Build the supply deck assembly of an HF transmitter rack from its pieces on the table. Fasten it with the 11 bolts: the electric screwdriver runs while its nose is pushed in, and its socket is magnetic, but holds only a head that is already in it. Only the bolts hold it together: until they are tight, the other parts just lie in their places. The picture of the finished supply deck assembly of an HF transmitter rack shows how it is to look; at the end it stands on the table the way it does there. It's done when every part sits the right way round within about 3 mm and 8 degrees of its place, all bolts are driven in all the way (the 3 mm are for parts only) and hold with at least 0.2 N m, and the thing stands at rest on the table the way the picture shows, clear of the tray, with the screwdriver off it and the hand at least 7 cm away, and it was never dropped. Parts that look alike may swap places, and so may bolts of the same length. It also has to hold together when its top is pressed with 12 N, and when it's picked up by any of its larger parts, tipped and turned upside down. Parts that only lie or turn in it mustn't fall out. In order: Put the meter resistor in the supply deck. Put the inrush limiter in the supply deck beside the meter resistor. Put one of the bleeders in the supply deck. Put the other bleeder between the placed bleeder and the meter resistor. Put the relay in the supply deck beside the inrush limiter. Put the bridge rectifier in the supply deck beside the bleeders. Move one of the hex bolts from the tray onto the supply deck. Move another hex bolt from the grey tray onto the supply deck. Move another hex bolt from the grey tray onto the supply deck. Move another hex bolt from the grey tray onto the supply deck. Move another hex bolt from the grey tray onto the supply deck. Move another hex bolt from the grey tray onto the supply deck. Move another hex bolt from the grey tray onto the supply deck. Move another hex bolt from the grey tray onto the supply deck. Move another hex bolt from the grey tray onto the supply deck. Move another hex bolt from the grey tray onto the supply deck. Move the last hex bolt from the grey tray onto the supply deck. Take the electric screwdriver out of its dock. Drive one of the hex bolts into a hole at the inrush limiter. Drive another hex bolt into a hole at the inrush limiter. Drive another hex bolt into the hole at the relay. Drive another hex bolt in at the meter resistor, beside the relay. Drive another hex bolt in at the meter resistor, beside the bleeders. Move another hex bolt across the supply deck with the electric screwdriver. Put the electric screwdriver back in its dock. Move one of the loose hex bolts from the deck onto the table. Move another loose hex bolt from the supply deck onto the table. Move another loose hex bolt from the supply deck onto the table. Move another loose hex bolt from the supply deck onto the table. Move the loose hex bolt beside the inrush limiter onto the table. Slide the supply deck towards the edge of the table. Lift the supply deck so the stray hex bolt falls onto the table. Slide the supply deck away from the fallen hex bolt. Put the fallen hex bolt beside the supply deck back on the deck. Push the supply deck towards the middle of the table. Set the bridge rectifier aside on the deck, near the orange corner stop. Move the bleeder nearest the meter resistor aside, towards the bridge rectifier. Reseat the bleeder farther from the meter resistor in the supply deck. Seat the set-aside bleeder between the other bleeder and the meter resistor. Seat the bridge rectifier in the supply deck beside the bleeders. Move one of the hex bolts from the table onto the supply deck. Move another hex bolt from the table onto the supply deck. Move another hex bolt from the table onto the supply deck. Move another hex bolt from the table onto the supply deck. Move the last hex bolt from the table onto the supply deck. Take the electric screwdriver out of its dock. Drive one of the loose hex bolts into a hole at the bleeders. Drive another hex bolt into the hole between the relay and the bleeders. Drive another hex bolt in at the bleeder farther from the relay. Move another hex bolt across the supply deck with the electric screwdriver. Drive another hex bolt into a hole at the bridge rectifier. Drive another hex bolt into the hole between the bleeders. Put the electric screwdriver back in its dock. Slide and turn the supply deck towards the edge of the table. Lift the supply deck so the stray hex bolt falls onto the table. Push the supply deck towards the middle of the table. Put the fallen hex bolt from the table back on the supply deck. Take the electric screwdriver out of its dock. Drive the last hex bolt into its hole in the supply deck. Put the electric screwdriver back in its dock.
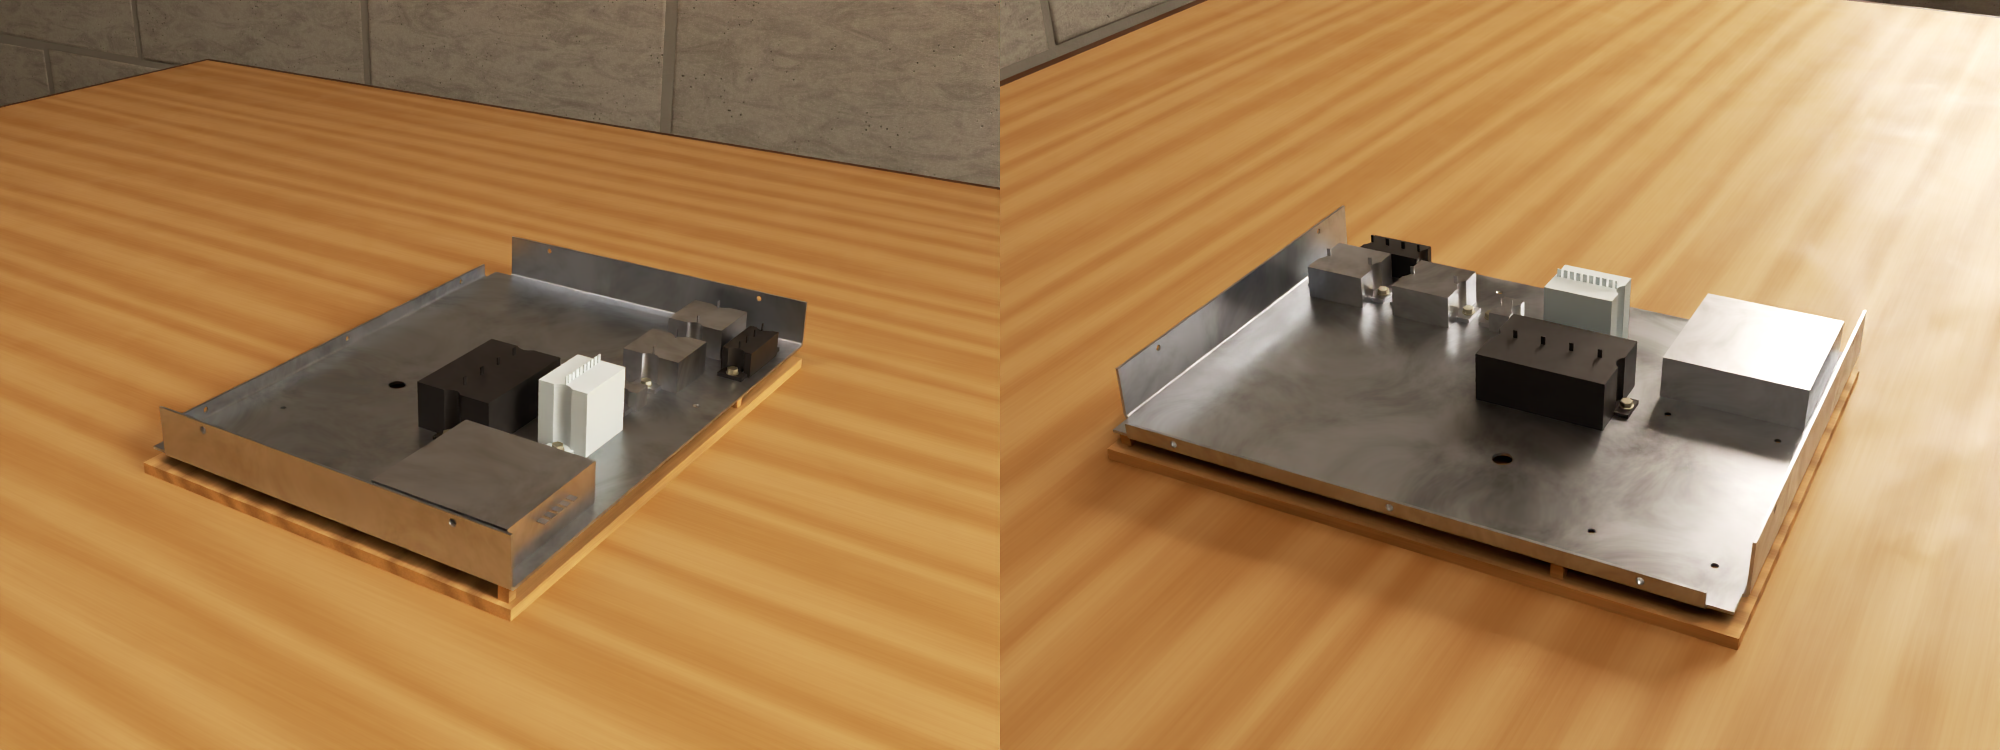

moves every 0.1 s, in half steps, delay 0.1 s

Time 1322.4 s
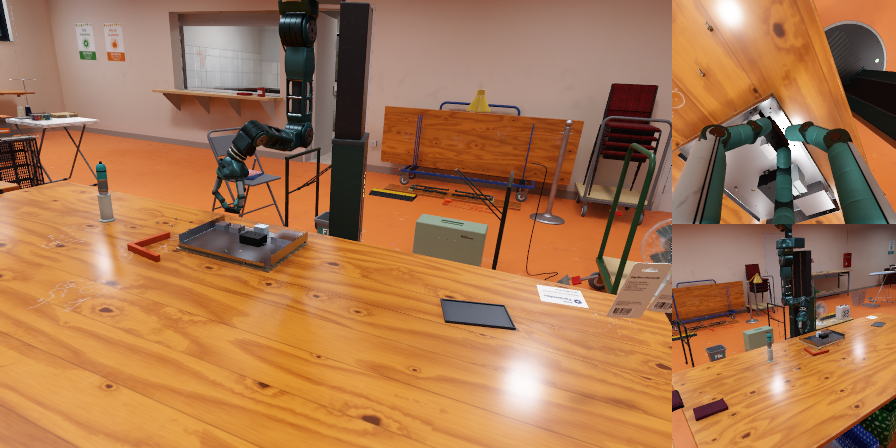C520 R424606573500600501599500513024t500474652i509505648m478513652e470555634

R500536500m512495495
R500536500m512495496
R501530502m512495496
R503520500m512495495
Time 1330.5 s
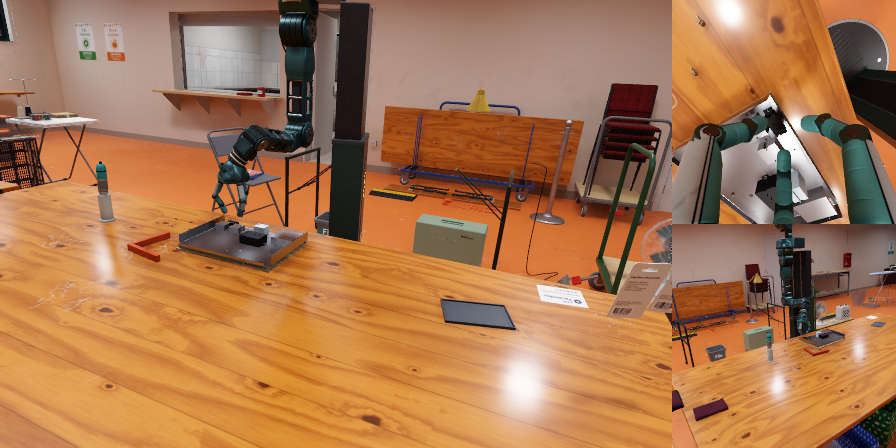C520 R424608573500600500599500513047t500469652i527516652m472516652e470555635

R500496500
hold
hold
hold
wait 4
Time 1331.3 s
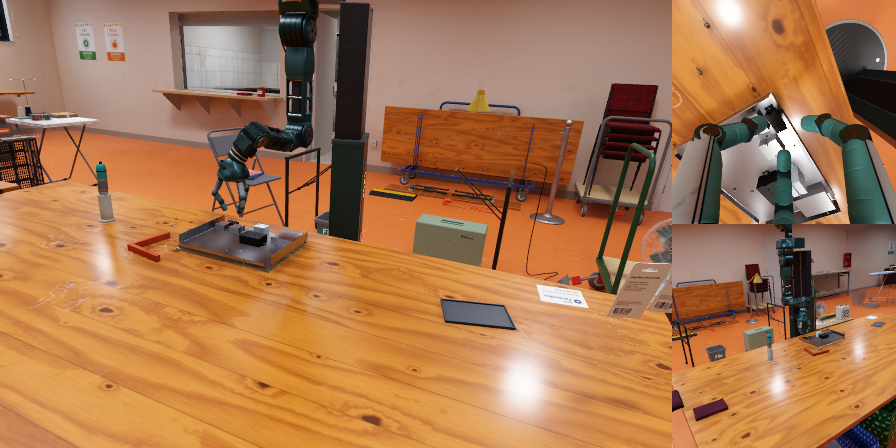C520 R424607573500600501599500513047t500469652i527516652m472516652e470555634

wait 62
Rt500496502i504502502m497502502
Rt500481504i516509504m484509504
Rt500464504i532518503m469518503
Rt500458499i537521499m464521499
Rt500468496i530517496m470517496
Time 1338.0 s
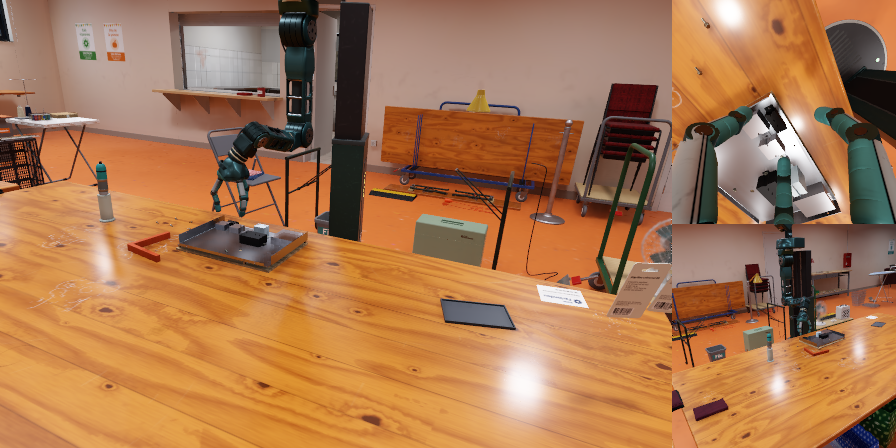C520 R424607573500600501599500513100t500441657i550529657m450529657e470555634

Rt500483496
Rt500492498
hold
Rt500499500
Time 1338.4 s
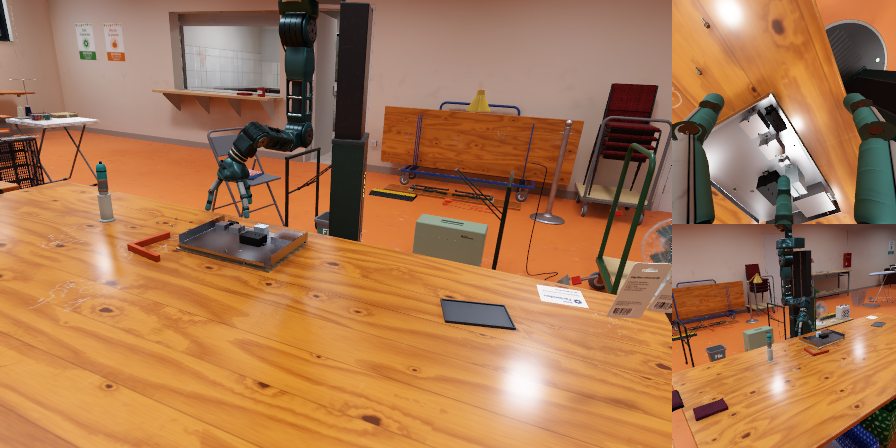C520 R424607573500600501599500513148t500416653i572542653m427542653e470555634

hold
hold
R507500505
R513500510t500503500i498499500m502499500
R525500524t500508500i494496500m507496500
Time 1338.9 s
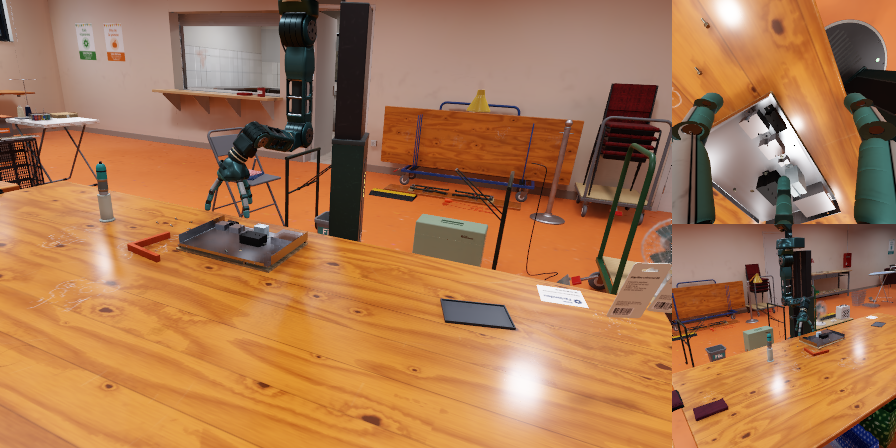C520 R424607573500600501599500513148t500415653i573542653m427542653e470555635

R538498536t500512500i490494500m510494500
R553500545t500510500i491495500m509495500
R562502550t500508499i491495499m509495499
R566504554t500505500i491495500m509495500
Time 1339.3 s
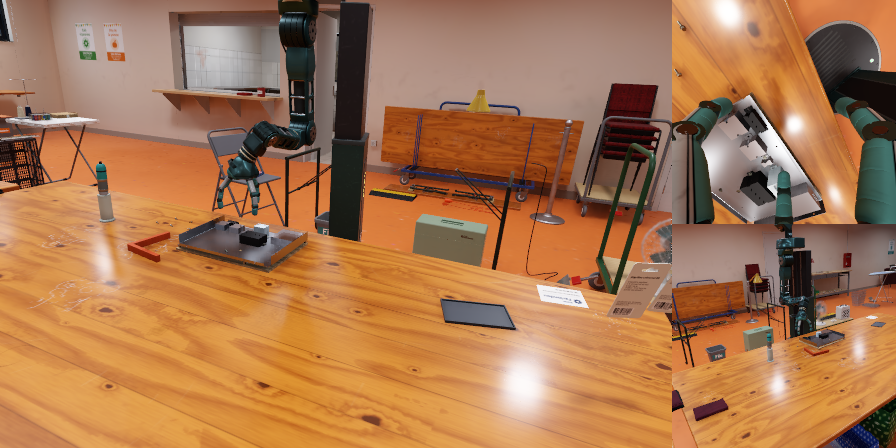C520 R432606579499600500599501513128t500427653i563536653m437536653e473554643

R564502556t500505500i491495500m510494500
R555502551t500506500i490494500m510494500
R545500541t500508500i490495500m510494500
R531500528t500508500i490494500m510494500
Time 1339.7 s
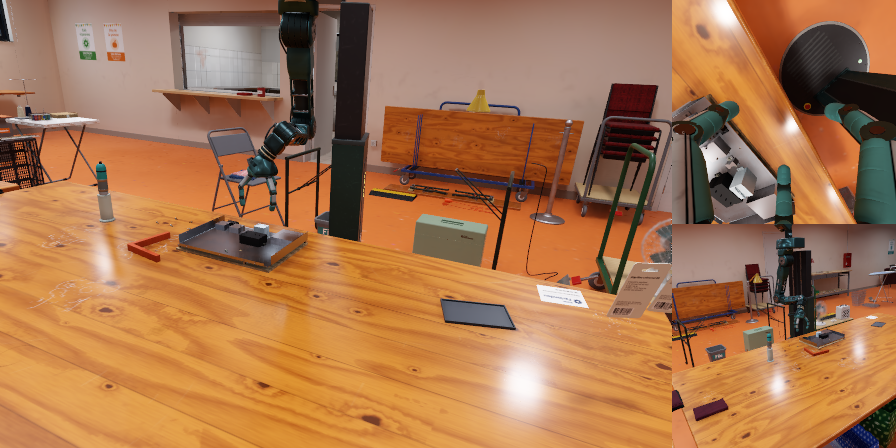C520 R445607591499600500599501513106t500435653i552530653m449529653e472550658

R521500519t500508500i490494500m510494499
R512500511t500508500i490494495m510494494
Rt500509500i490494490m510494489
Rt500509500i490494485m511494486
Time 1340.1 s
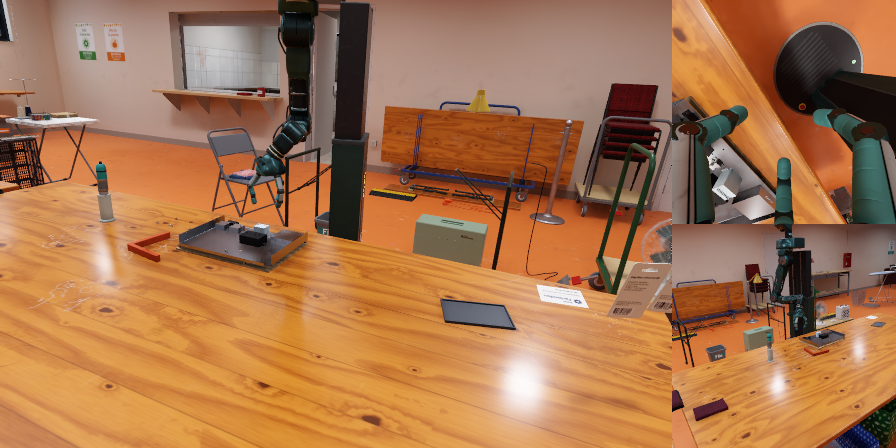C520 R450607595499600500599501513079t500445653i539522652m462522651e468548664

Rt500512494i490494489m510494490
Rt500512490i490494494m509495495
Rt500511487i491495498m509495498
Rt500512489i491495499m510494499
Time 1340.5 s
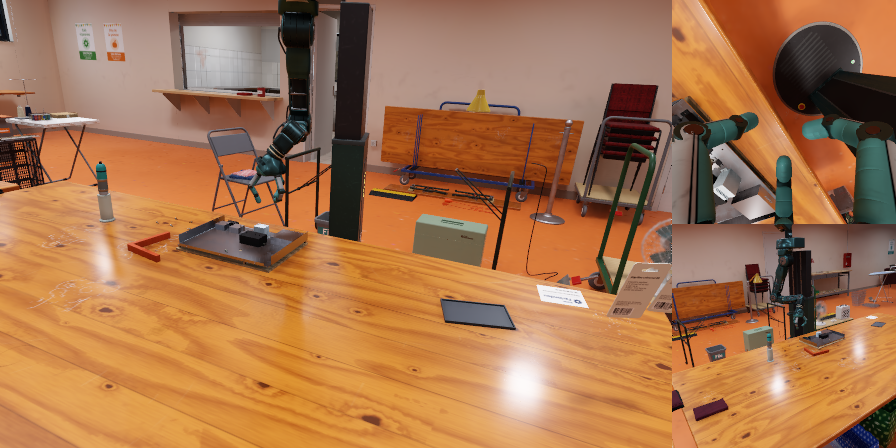C520 R450607595500600500599500513049t500460647i525515637m475514637e468548664

R502500499t500509494i495497500m505497500 B500500505
R502500496500498500500t500507498i495497500m504497500 B500500514
R506500492501494502500t500505500i496497500m503498500 B500500525
R509500490500492500500t500505500 B500500535
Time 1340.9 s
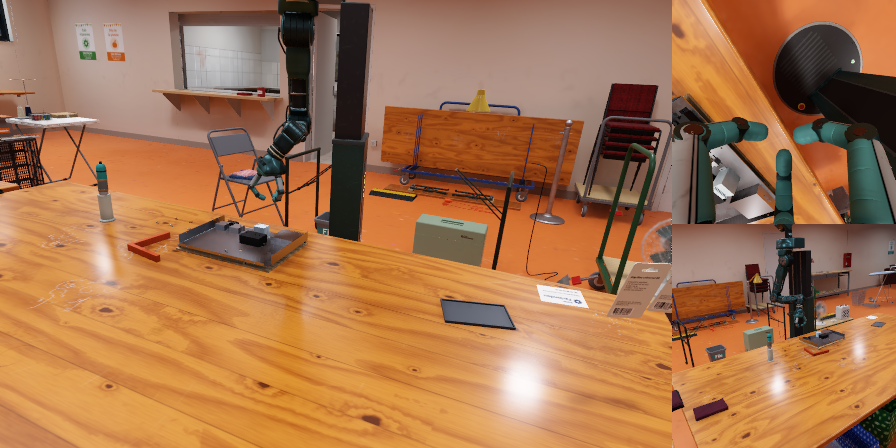C520 R451607595500600500599500515028t500473637i517510637m483510637e467549663

R511500488500492500500t500506500 B500500545
R511500488500492500500t500506500 B500500554
R512500490500490500500t500505500 B500500561
R512500493500492500500t500501499i499499499m501499499 B500500567
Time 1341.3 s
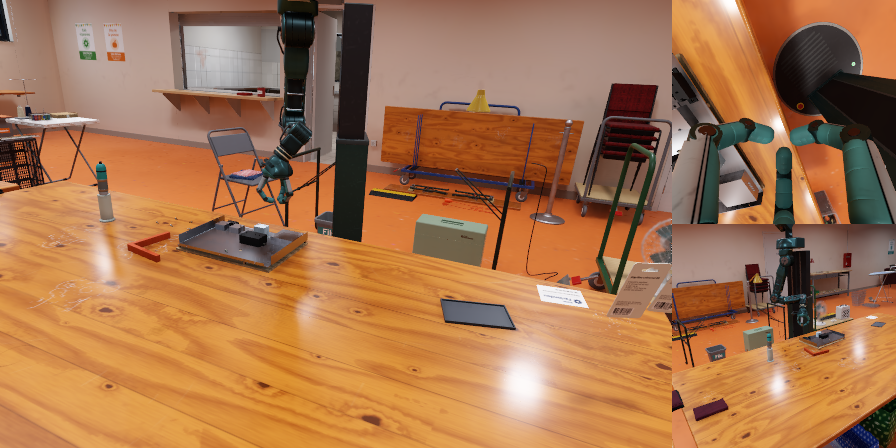C520 R458607588499600501595501533019t500480637i514508637m486508636e462549658

R511500494500494500500t500502498i496498498m504498498 B501500573
R509500495500494500500t500504497i494496496m507496496 B501500577
R507500496500494500500i494497496 B501500581
R506500498500496500500t500501502i503502502m497502502 B501500583
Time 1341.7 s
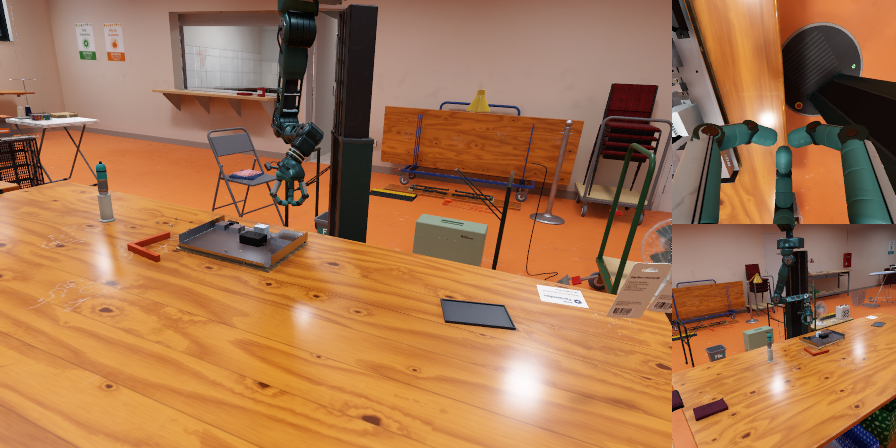C520 R469607582499600500583501556011t500484635i511506635m489506635e455550651

R504500499500498500500 B501500584
Rt500499502 B501500583
B501500581
B501500577
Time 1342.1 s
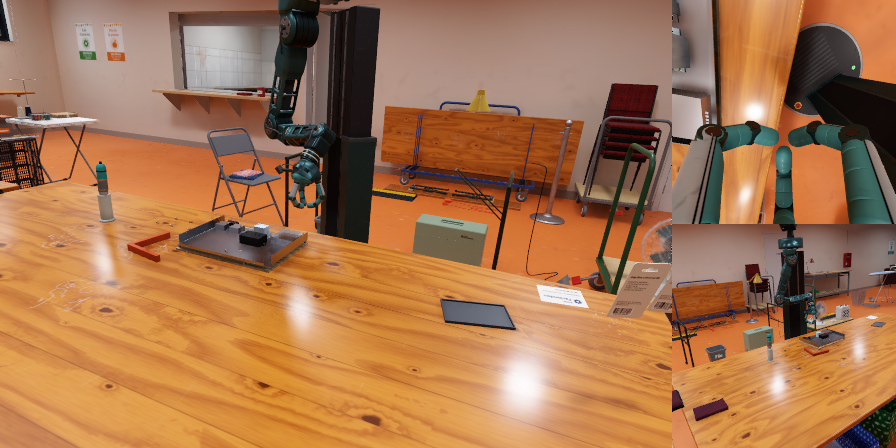C520 R482607579499600500565501576014t500484637i513507636m487507636e450550641

R496500501500502500500 B500500572
R493500501500504500500 B500500566
R492500499500504500500 B501500559
R490500500500506500500 B501500551
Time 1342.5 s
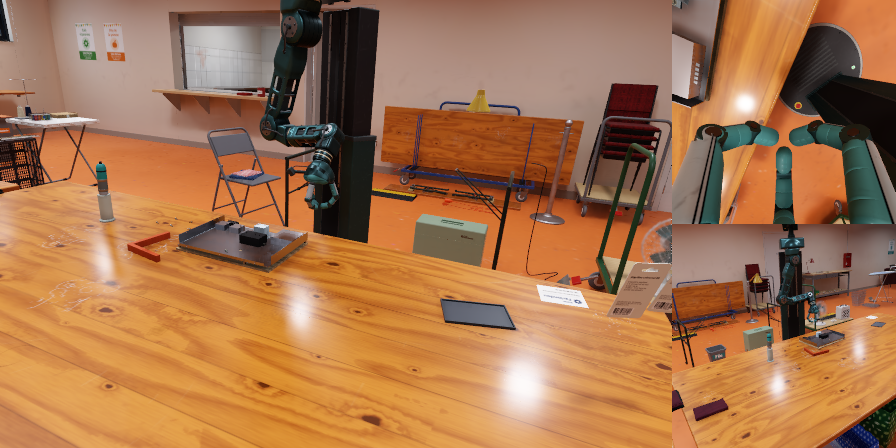C520 R492607578499600500549501587015t500484637i514508636m486508636e448550634

R487500500500506500500 B501499542
R486500499500508500500 B501499532
R485500497500508500500 B501499523
R485500497500510500500 B500499513
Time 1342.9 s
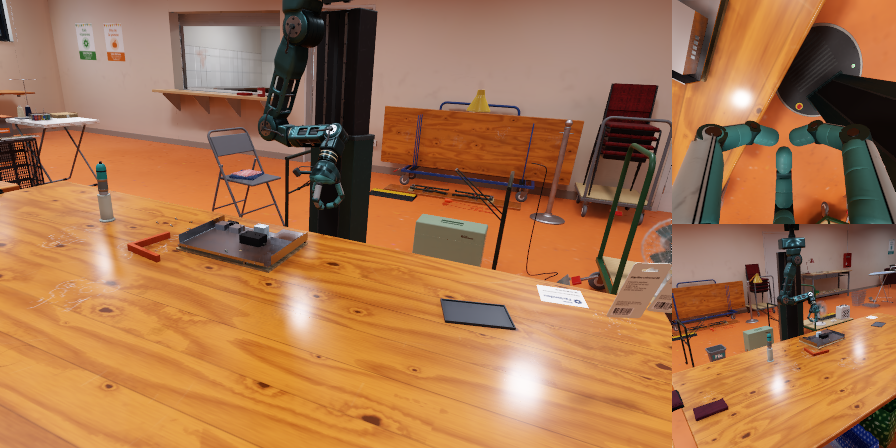C520 R496607579499600500541501591015t500484637i514508636m486508636e448549630

R486500499500508500500 B503499508
R492500499500506500500 B510500516
R500500500500498500500 B519500535
R512500498500490500500 B527501555
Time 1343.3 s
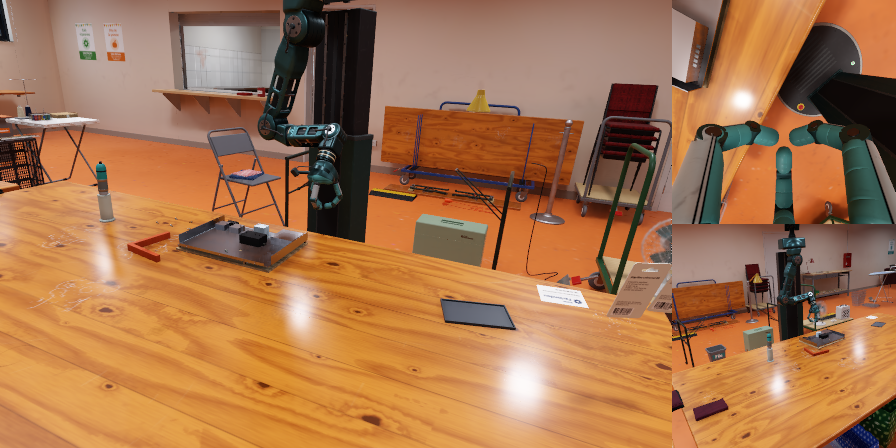C520 R494607578499600500544501590015t500484637i514508636m486508636e446549629

R518500500500486500500 B534502569
R521500503502486499500 B537503577
R517500504502490499500 B536503575
B531502566
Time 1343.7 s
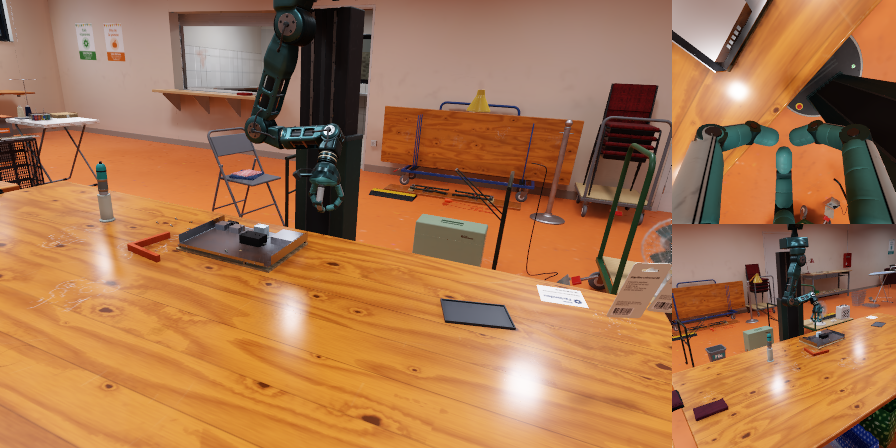C520 R497607570499600499521501598015t500484637i514508636m486508636e439549610

R500500500500502500500 B524502552
R491500495500508500500 B515501534
R484500493498514501500
R480500491498516501500
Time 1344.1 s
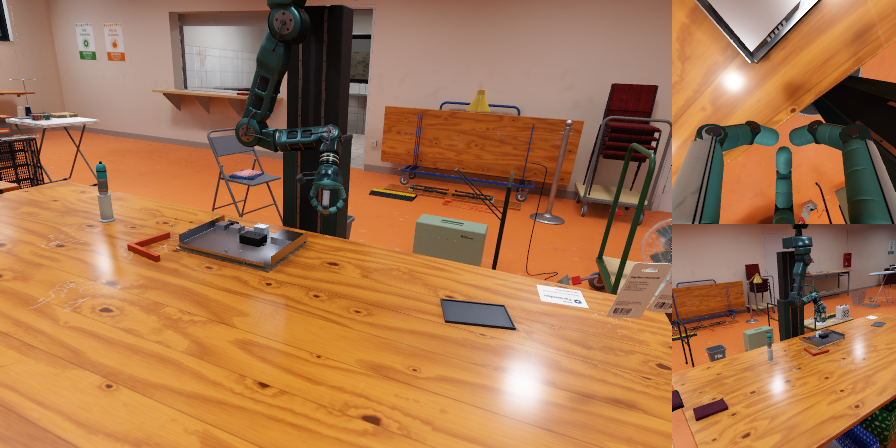C520 R499607564499600500506500600015t500484637i514508636m486508636e435549596

R482500491500514500500
R486498493500510500500
hold
R497500497
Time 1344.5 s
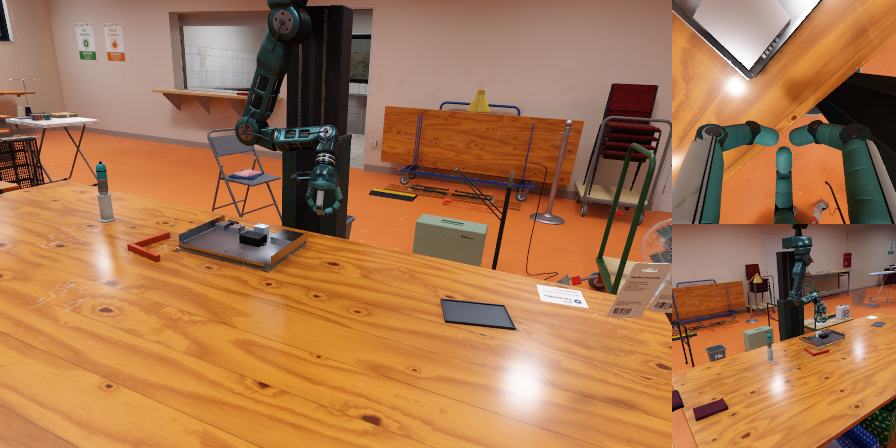C520 R495607562499600500516500599015t500484637i514508636m486508636e435549598

hold
hold
hold
hold
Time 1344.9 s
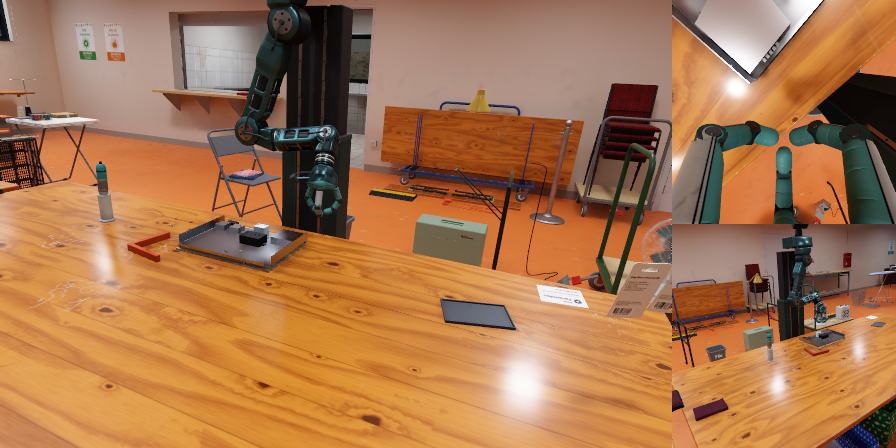C520 R495607562499600500517500599015t500484637i514508636m486508636e435549598

hold
hold
hold
hold
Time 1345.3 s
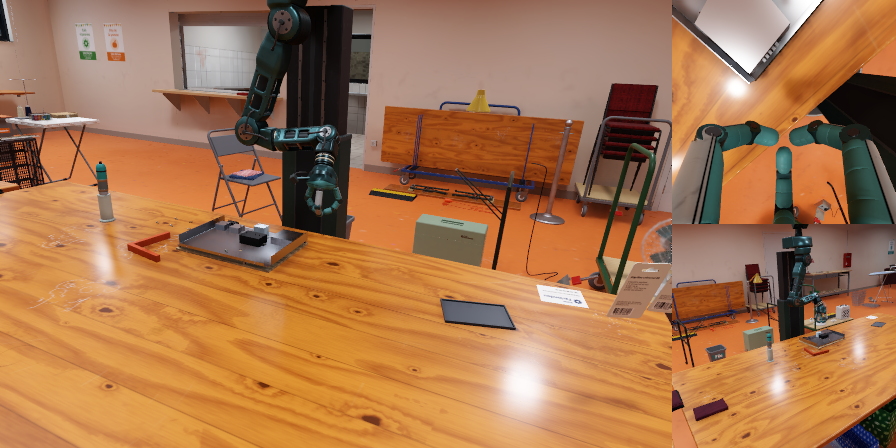C520 R495607562499600500516500599015t500484637i514508636m486508636e435549598

hold
hold
hold
R495500497500506500500
R488498495500512503500
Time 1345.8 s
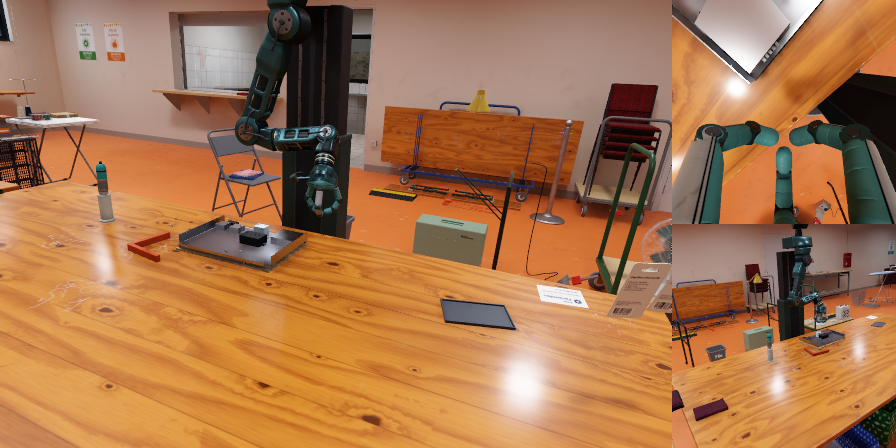C520 R495607562499600500516501599015t500484637i514508636m486508636e435549598

R475498489500524503500
R463496481498538504500
R448496475501552507500
R439496473500562510500
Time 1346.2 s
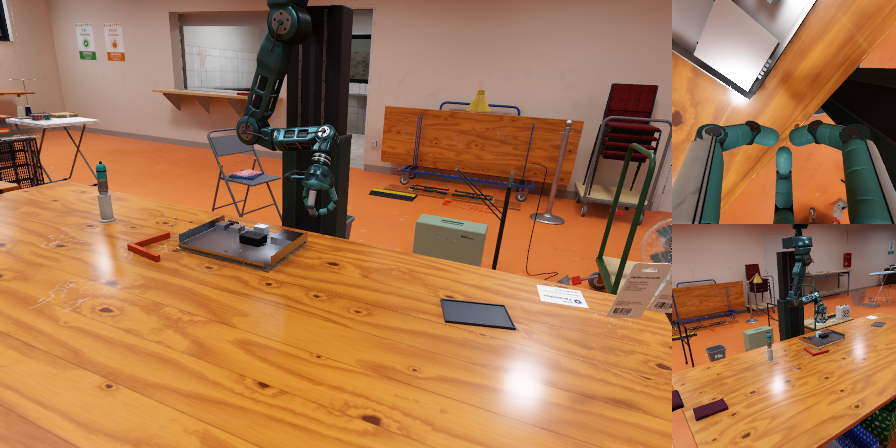C520 R490606559497600500533501594015t500484637i514508636m486508636e436549601

R434496474502570509500
R434494474504572507500
R433492473504572505500
R433494473505570503500
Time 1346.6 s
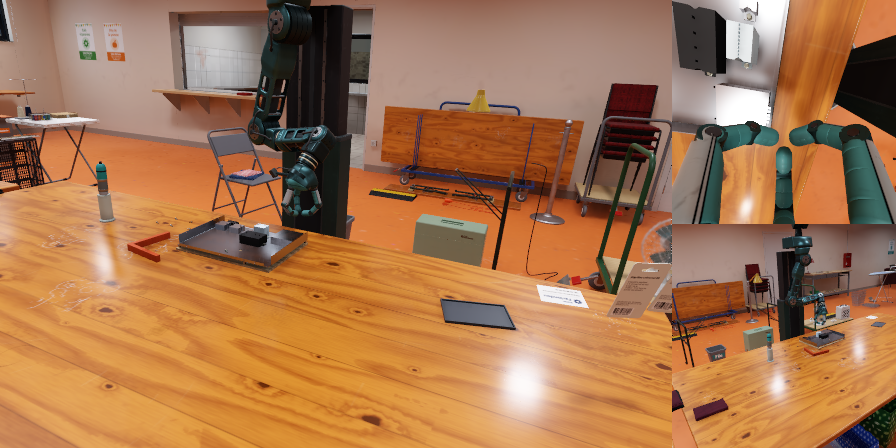C520 R476605554493600505573502568015t500484637i514508636m486508636e445550609

R431494477507572499500
R428494479506572498500
R426496483502572496500
R424498487499570496500
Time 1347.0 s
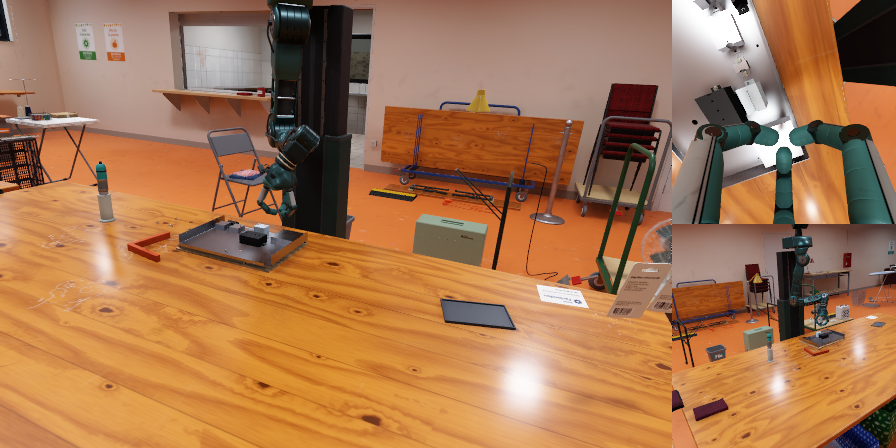C520 R462604550499599512598499522015t500484637i514508636m486508636e459552609

R424498493496570495500
R426500499492570496500
R429502502487570497500
R433502507484570500500
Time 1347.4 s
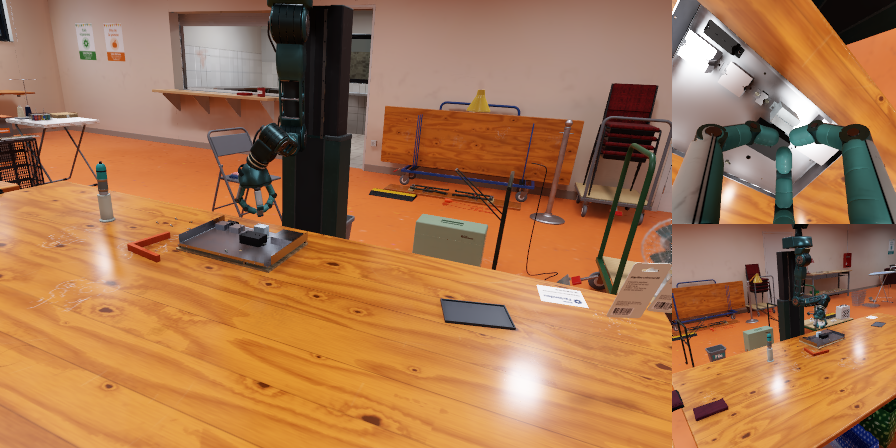C520 R446604548509599507595494471015t500484637i514508636m486508636e468554604

R438504510483570504500
R443506513481570505500
R448506512480568507500
R454508510478568505500
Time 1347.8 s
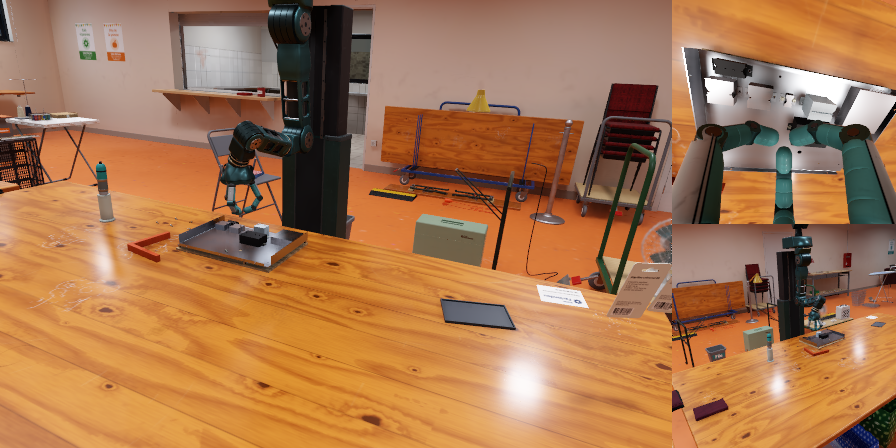C520 R433605550508599489569487429015t500484637i514508636m486508636e472554601

R460506508477568506500
R464502507477568506500
R467498504477566506500
R470498504478568505500
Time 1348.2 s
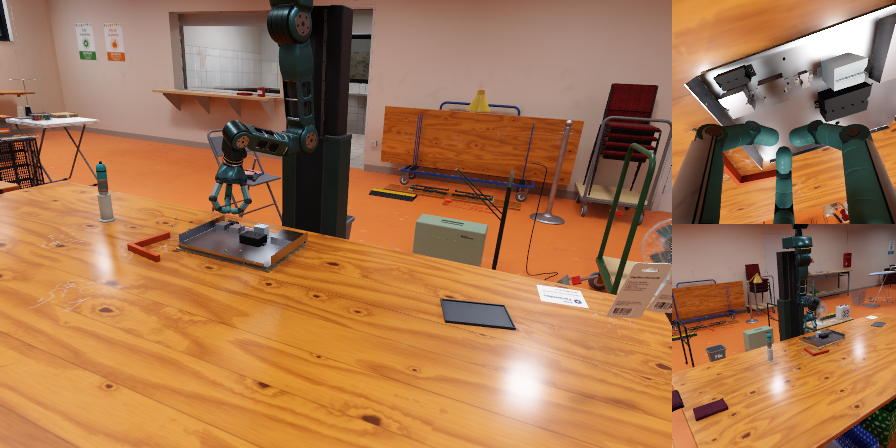C520 R424606551494596472528475407015t500484637i514508636m486508636e475554600

R471498506477568504500
R471496506477568501500
R471496506476566499500
R473496505477568498500
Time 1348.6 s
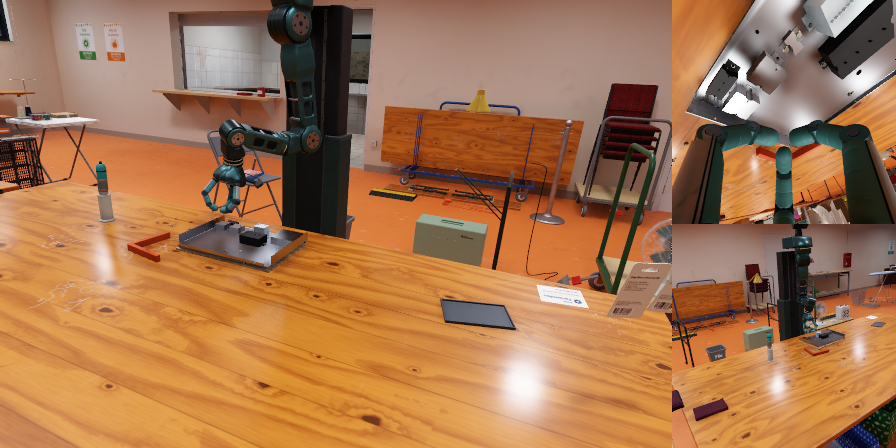C520 R417605552475590464483460410015t500484637i514508636m486508636e478554600

R475496505478568495500
R475496505479568494500
R477498506480568491500
R475498508478568489500
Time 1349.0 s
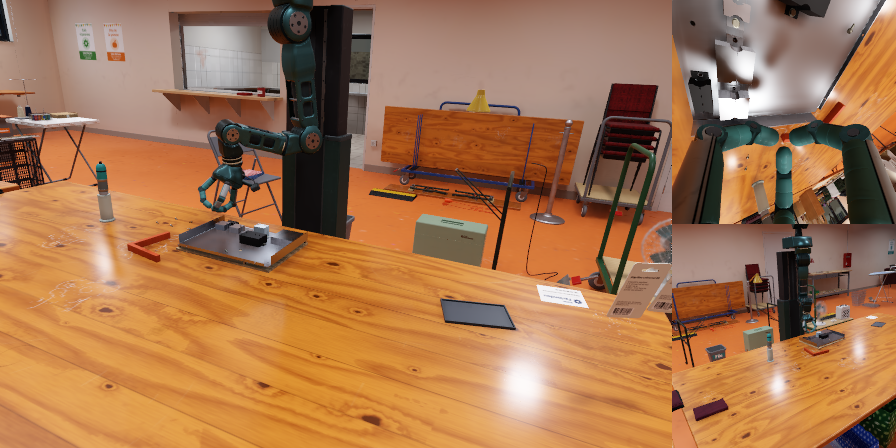C520 R411604553460585466442448437015t500484637i514508636m486508636e479554598

R475498508479568487500
R475500510480566485500
R475502510480566483500
R475504510482566481500
